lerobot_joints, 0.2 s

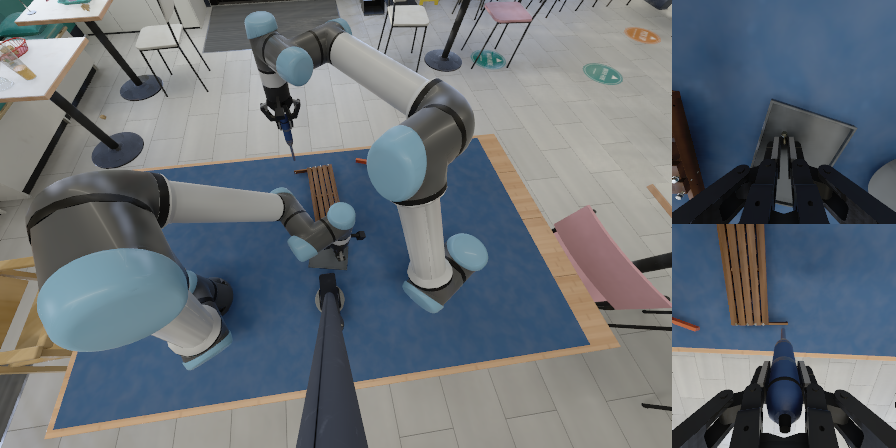R joints 33 32 59 91 90 31, 585 86 280, 0 0 -100, -5 100 0, 30. L joints 60 16 123 137 91 158, 175 -46 29, -1 5 -100, -99 -12 0, 8. Camera -99 -8 843, 43 -6 -90, -13 -99 0
{"right_j1.pos": 33.3, "right_j2.pos": 31.9, "right_j3.pos": 58.7, "right_j4.pos": 90.6, "right_j5.pos": 90.1, "right_j6.pos": 30.6, "right_grip.pos": 35, "left_j1.pos": 60.4, "left_j2.pos": 16.3, "left_j3.pos": 123.2, "left_j4.pos": 136.8, "left_j5.pos": 91.0, "left_j6.pos": 157.5, "left_grip.pos": 9}

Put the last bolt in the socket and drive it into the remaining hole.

{"right_j1.pos": 33.4, "right_j2.pos": 31.9, "right_j3.pos": 58.5, "right_j4.pos": 90.5, "right_j5.pos": 90.1, "right_j6.pos": 30.6, "right_grip.pos": 0, "left_j1.pos": 60.4, "left_j2.pos": 16.4, "left_j3.pos": 123.2, "left_j4.pos": 136.9, "left_j5.pos": 91.0, "left_j6.pos": 157.5, "left_grip.pos": 3}
